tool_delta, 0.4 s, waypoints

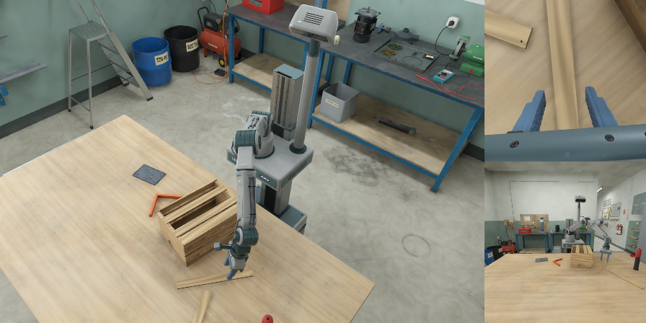R -31 1299 756, -30 95 -5, -19 -1 98, 51. Base. Camera 1351, 1 68 73, 100 -2 0

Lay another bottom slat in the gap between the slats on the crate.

R546500519501467500496 B500500500
